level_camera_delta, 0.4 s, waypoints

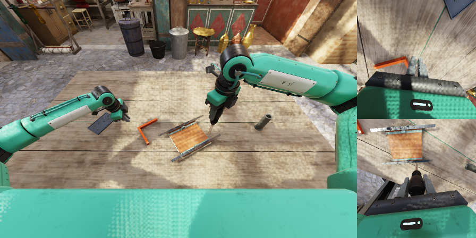R 148 375 315, 0 100 0, 81 -1 59, 38. L -293 568 439, 15 98 15, -18 -13 98, 8. Base. Head 0 52. Camera 644, 0 79 61, 100 0 0

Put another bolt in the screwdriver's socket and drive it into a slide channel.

R500499500500500500490 L411509547482431505503 B500500500 E500500
